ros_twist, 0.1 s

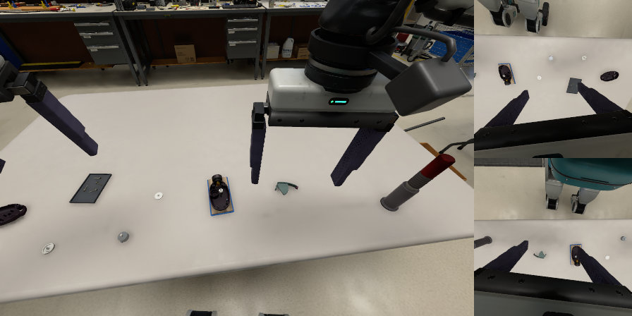R 337 -92 270, 0 0 -100, 0 100 0, 128. L 343 329 299, 19 6 -98, -32 95 -1, 128. Base. Head 2 47. Camera 149 2 513, 68 2 -73, 3 -100 0

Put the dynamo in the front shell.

right_twist: {linear: {x: 0.000, y: 0.000, z: 0.000}, angular: {x: 0.00, y: 0.00, z: 0.00}}
right_gripper: {position: 0.128}
left_twist: {linear: {x: -0.005, y: -0.004, z: -0.137}, angular: {x: -0.02, y: 0.15, z: 0.00}}
left_gripper: {position: 0.088}
cmd_vel: {linear: {x: 0.000, y: 0.000}, angular: {z: 0.00}}
head: {pan: 0.00, tilt: 0.00}
